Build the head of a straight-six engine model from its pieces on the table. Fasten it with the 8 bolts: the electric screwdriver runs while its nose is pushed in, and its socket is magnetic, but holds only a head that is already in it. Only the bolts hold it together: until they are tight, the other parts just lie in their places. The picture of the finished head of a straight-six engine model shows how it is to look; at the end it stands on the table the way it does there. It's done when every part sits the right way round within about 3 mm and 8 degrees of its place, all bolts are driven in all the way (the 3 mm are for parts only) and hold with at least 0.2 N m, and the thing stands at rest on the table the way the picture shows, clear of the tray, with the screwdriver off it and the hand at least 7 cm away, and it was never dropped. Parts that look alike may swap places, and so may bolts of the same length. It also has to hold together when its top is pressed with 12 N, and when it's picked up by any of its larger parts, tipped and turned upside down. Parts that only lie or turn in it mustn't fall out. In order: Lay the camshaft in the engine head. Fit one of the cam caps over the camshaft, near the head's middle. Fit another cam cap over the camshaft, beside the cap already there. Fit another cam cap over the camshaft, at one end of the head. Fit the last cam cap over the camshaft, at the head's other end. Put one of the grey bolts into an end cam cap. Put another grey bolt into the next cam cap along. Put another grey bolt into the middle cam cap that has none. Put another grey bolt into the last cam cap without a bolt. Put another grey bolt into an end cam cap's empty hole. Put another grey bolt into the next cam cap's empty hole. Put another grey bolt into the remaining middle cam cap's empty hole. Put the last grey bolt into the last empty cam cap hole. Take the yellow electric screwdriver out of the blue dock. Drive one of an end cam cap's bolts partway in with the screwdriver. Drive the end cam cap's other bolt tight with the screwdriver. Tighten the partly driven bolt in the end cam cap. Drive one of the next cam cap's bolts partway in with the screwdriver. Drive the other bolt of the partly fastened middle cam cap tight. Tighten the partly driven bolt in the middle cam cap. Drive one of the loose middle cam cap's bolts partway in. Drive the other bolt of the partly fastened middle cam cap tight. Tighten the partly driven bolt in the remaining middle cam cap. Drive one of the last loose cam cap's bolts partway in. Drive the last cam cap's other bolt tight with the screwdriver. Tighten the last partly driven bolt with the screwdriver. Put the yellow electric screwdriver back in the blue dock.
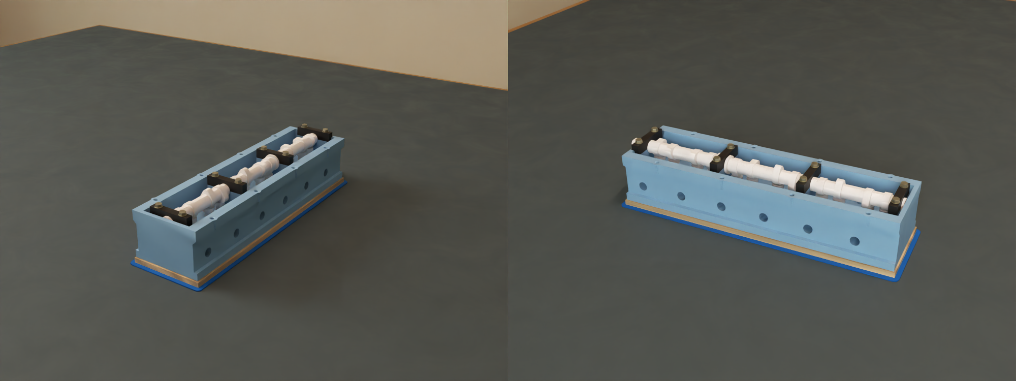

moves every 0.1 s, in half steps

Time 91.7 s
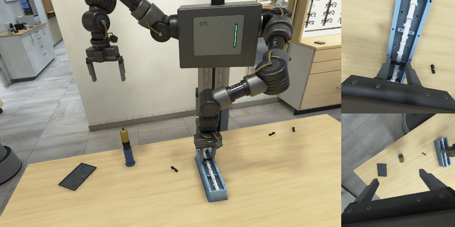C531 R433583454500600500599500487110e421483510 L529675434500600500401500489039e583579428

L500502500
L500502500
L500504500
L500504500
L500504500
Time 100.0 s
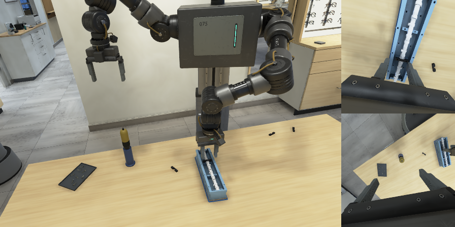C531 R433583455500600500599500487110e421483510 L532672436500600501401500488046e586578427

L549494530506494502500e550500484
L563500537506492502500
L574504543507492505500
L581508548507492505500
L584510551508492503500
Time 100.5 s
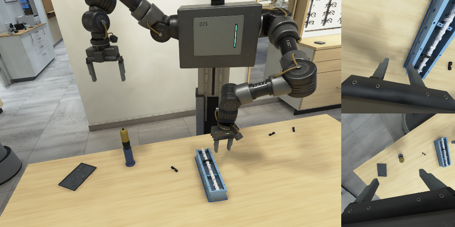C531 R433583454500600500599500487110e421483510 L548673445496600505402497481050e604580424

L586510551510492501500
L585510549509490503500
L585510547509490503505
L583508548509492503500e587510512
L581504548508492501500
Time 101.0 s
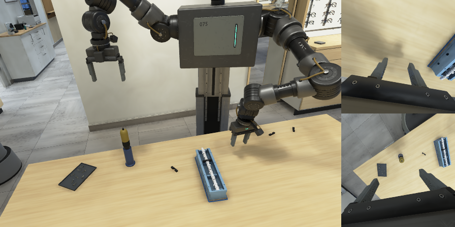C531 R433583454500600500599500487110e421483510 L572675459492599513404496473055e627585425

L581504548508490501500
L581506548509490503500
L581508548509490503500
L583506548508492501500
L583506548508492501503
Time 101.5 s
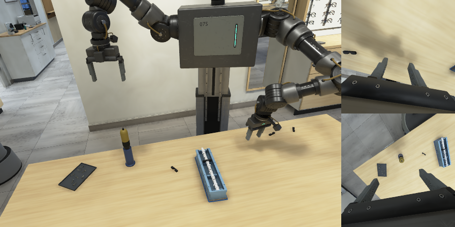C531 R433583454500600500599500487110e421483510 L591676470490598519406497465055e651588434

L582506550509492503500
L582508550509490503500
L582508550508490501495
L580510549508492501500e587482567
L577510546508492501500
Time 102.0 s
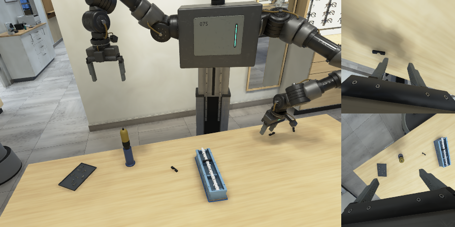C531 R433583455500600500599500487110e421483510 L615679485486595526410499457053e677586451

L567510538508492503500
L556514533506494502500
L543516523504496501500
L531518515504496499500
L518516509
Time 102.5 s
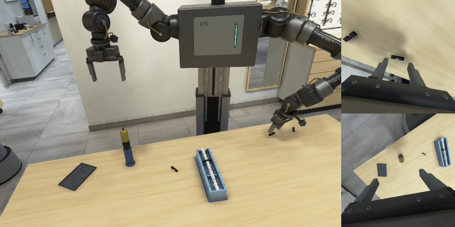C531 R433583455500600500599500487110e421483510 L627683492484594530412500452053e690583464

L507514505
hold
L500504500
hold
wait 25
L499502502
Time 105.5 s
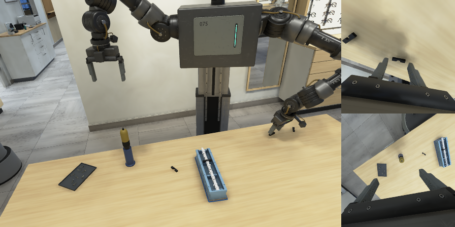C531 R433583455500600500599500487110e421483510 L627684492484594530412500452053e690583465

L497508503500498500500
L495514502
L495518502500498500500
L497518501
L499514502
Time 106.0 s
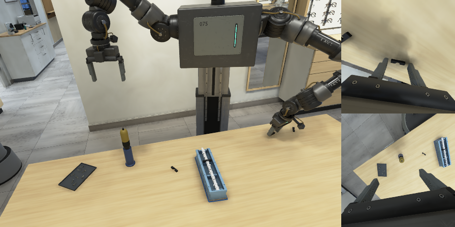C531 R433583454500600500599500487110e421483510 L626688493483594530413500451053e689586465

L500510500
L503508499
hold
L500502500
L500502500500500500460
L500502500500500500460
L500502500500500500460
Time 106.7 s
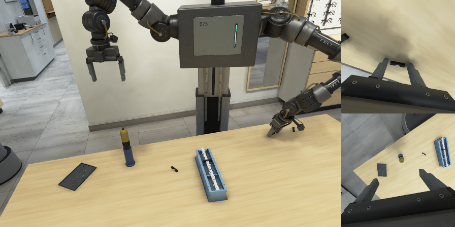C531 R433583455500600500599500487110e421483510 L626689492483594530413500451053e688587465

hold
hold
hold
hold
L500502500500500500460
L500502500500500500490
L500502500500500500490
L500502500500500500490
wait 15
L500500500
L500498500
